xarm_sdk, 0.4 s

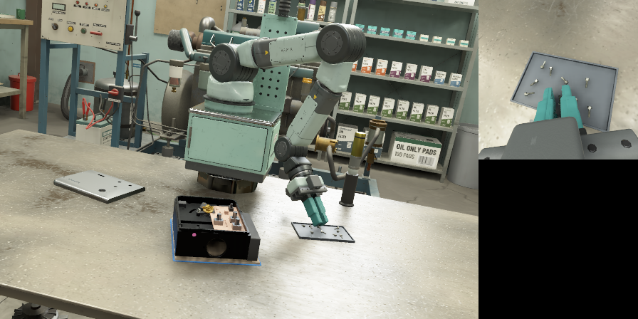R 236 305 25, 53 52 -67, 69 -72 0, 12. Camera 1536 284 501, -95 -16 -26, -20 97 14
arm.set_servo_cartesian([235.6, 305.4, 25.3, -179.9, -47.9, 43.9])
arm.set_gripper_position(109)

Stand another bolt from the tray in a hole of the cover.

arm.set_servo_cartesian([235.7, 304.7, 22.1, -180.0, -47.8, 43.9])
